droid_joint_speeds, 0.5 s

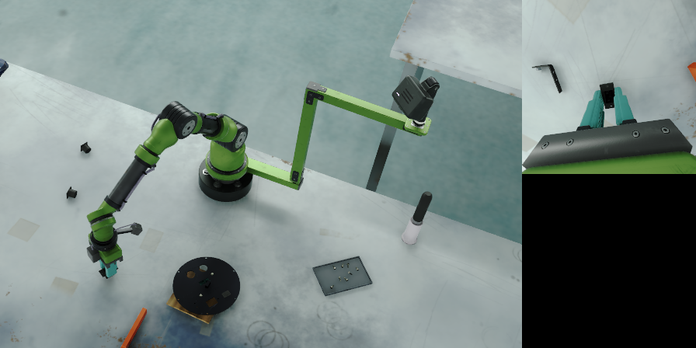R joints 13 41 -6 89 -11 59 -7, 457 -148 801, 0 0 -100, 50 87 0, 22. Camera 1297 494 2383, -64 -19 -75, -37 92 9

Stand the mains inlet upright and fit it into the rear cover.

[-0.02, -0.21, 0.16, 0.04, -0.19, 0.20, -0.54, 0.82]
